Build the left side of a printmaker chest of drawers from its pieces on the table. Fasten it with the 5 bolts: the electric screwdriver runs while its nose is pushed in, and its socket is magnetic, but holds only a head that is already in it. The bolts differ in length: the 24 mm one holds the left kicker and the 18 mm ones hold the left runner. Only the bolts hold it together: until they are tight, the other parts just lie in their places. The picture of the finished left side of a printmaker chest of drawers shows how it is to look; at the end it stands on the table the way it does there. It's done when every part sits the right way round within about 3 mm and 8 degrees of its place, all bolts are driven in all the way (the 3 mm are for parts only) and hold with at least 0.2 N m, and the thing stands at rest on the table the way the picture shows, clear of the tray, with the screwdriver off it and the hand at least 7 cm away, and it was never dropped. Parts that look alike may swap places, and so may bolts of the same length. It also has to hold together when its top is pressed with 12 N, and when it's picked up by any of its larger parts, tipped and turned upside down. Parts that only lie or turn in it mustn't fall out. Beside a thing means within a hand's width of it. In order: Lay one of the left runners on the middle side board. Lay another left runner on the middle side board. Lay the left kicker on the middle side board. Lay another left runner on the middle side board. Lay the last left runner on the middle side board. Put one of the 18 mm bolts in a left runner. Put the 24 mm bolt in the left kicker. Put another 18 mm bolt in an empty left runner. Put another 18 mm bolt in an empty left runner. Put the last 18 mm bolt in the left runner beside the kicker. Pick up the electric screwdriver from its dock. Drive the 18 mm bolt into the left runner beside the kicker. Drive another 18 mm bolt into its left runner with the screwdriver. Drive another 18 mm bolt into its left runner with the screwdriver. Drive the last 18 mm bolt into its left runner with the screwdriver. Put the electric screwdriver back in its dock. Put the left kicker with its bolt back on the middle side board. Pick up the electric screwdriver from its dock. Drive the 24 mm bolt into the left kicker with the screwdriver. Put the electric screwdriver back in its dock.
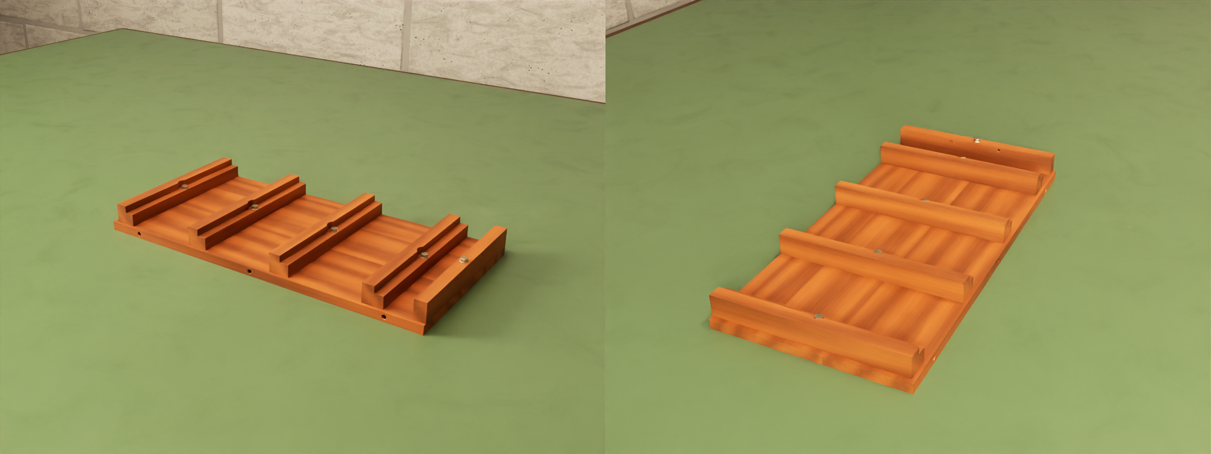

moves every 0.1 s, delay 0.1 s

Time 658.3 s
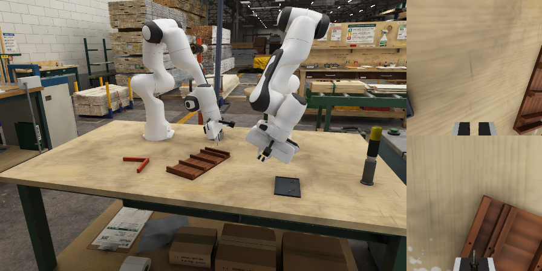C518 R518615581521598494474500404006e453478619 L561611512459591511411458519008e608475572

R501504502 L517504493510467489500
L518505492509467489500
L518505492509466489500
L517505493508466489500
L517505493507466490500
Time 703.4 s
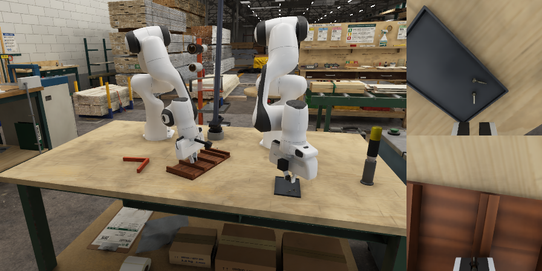C518 R489624540518598490453499412014e435488599 L580618480500600500550500413009e584484560

hold
hold
hold
hold
hold
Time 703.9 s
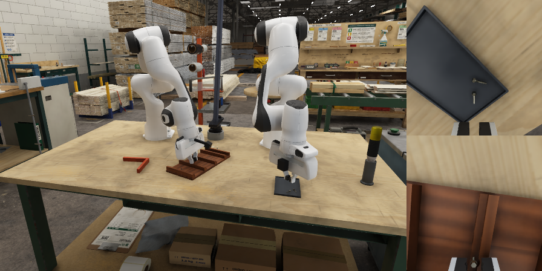C518 R489624540518598490453499412014e435488599 L580618480500600500550500413009e584484560

hold
hold
hold
hold
hold
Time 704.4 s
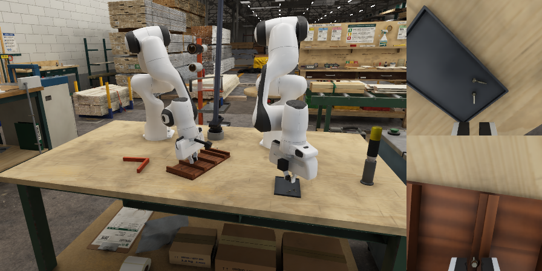C518 R489624540518598490453499412014e435488599 L580618480500600500550500413009e584484560

hold
hold
hold
hold
hold
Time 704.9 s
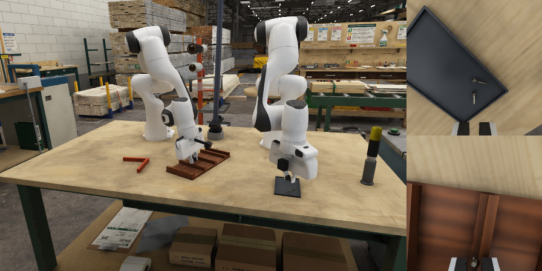C518 R489624540518598490453499412014e435488599 L580618480500600500550500413009e584484560

hold
hold
hold
hold
hold
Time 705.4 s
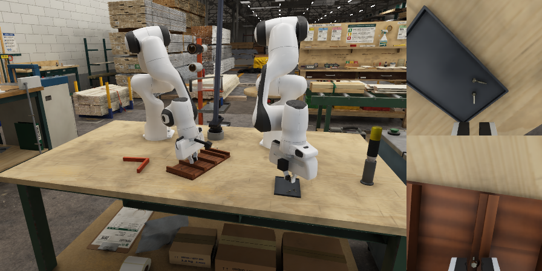C518 R489624540518598490453499412014e435488599 L580618480500600500550500413009e584484560

hold
hold
hold
hold
hold
